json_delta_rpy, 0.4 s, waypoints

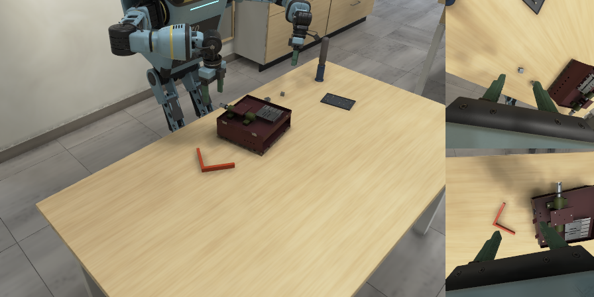R 496 -288 1015, 0 0 -100, -18 98 0, 80. L 437 321 914, 14 -32 -94, 44 -83 35, 59. Base. Camera 1433 -1169 1768, -56 55 -62, 71 71 0

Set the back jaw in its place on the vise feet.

{"right": {"position": {"x": -40.7, "y": -82.5, "z": 26.1}, "rotation": {"roll": 0.0, "pitch": 0.1, "yaw": 0.0}}, "left": {"position": {"x": -7.1, "y": -19.9, "z": -45.8}, "rotation": {"roll": -8.1, "pitch": 15.1, "yaw": 36.9}}}
